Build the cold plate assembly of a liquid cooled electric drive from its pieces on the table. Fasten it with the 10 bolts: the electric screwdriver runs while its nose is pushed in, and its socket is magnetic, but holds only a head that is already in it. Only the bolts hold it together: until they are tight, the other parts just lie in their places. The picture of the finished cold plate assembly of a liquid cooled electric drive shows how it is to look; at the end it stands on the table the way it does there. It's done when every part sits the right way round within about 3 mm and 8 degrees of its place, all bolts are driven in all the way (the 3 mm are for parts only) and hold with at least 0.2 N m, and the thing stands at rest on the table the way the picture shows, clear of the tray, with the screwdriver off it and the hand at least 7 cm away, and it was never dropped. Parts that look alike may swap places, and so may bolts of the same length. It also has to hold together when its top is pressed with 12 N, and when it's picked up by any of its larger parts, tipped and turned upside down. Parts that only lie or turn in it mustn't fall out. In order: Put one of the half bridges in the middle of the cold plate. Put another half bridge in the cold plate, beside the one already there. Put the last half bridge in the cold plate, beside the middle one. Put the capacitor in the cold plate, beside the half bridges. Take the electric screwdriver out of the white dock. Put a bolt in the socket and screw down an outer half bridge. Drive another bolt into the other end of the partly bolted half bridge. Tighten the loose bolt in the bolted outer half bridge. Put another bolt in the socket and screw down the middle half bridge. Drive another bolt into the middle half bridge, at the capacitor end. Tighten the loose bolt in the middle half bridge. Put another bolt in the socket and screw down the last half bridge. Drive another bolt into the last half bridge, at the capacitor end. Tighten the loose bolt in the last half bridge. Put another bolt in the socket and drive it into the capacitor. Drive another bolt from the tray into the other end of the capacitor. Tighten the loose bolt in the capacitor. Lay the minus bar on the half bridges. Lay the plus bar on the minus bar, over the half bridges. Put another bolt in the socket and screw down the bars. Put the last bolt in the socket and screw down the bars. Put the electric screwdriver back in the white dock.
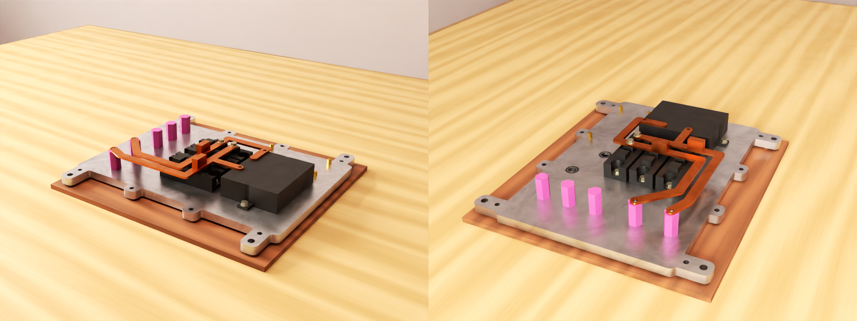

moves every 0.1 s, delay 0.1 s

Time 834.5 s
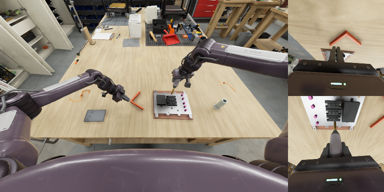C555 R560622367498593537400499495036e609539287 L472653346556583500500500600003e394573287 E500555

R524506498500505500500
R512508497500503500500
R502506498
R498503499
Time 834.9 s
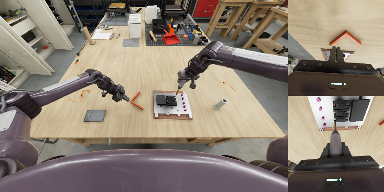C555 R567626367499593537400499500036e612541285 L472653346556583500500500600003e393573287 E500555

hold
hold
R500498498
hold
hold
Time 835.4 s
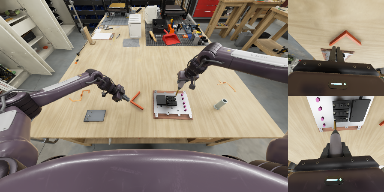C555 R567627367500593537400499500036e612541285 L472653346556583500500500600003e394573287 E500555

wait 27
R500499498
R500501498
R500504498
R500506498
R500508498
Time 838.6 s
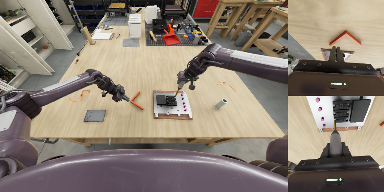C555 R567629367500593537400499500036e612542285 L472653346556583500500500600003e394573287 E500555

R500507499
R500505499
R500502499
R500500498
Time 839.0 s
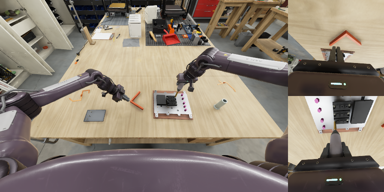C555 R567632367500593537400499500036e611544285 L472653346556583500500500600003e394573287 E500555

R500500498
R500500499
R500500500
R499499499
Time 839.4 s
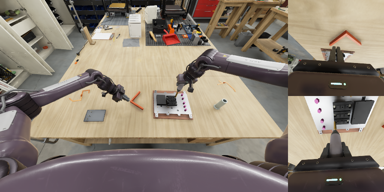C555 R567633367500593537400499500036e611544286 L472653346556583500500500600003e394573287 E500555

R498499497
R499499496
hold
R501499499
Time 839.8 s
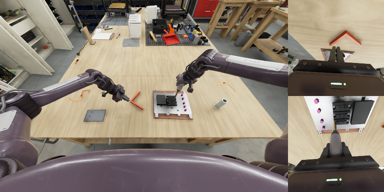C555 R567633366500593537400499500036e612544285 L472653346556583500500500600003e394573287 E500555

R501499500
Re496497504
R499498500
R499499499501500499500
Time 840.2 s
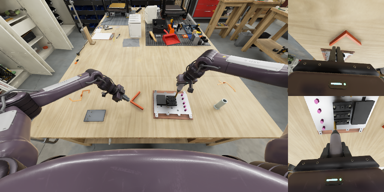C555 R567634366499593537400499500036e611543286 L472653346556583500500500600003e394573287 E500555

R500501498
R501501498
R501502499
hold
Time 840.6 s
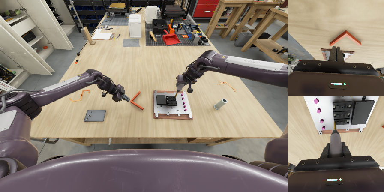C555 R567634367500593538400500500036e611544286 L472654347556583500500500600003e394573287 E500555

R500502500
hold
R499502499
R499502498
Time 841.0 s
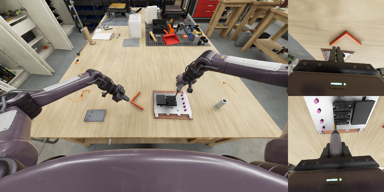C555 R567635367500593537400500500036e611544287 L472654347556583500500500600003e394573287 E500555

R500502497
R502501498
R503499499
R501497500
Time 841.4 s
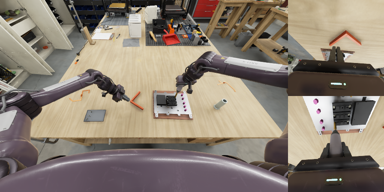C555 R567636366499593537400499500036e612544285 L472654346556583500500500600003e394573287 E500555

R499496501
hold
R499496499
hold
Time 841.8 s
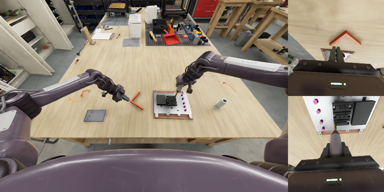C555 R567636367500593536400499500036e611544286 L472653346556583500500500600003e394573287 E500555

R500496498
hold
hold
hold
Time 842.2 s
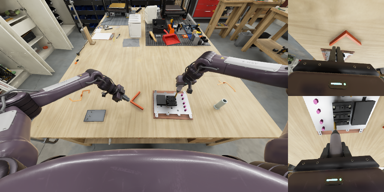C555 R567635367500593537400499500036e611544286 L472653346556583500500500600003e394573287 E500555

R500499499
hold
hold
R501500499
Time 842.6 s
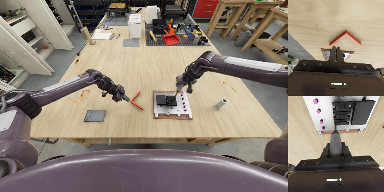C555 R567635367500593537400500500036e611544286 L472654346556583500500500600003e394573287 E500555

R501501499
R501502499
R501501499
R501502499
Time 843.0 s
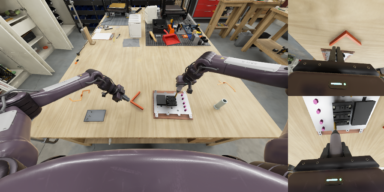C555 R567636367499593537400499500036e611545286 L472654347556583500500500600003e394573287 E500555

R501503499
hold
hold
R501503499
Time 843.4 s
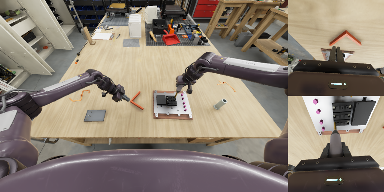C555 R567637367499593537400499500036e611545287 L472654347556583500500500600003e394573287 E500555

hold
hold
R501503499
hold
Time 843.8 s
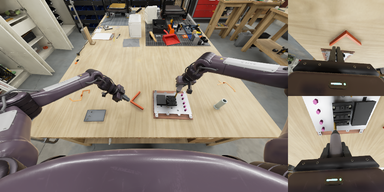C555 R567637367499593537400499500036e611545287 L472654347556583500500500600003e394573287 E500555

hold
R501503499
hold
hold
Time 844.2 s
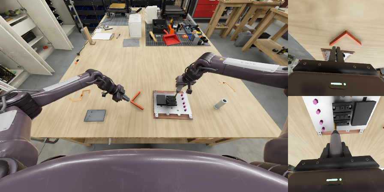C555 R567637367499593537400499500036e611545287 L472654347556583500500500600003e394573287 E500555

R501503499
hold
R501503499
hold
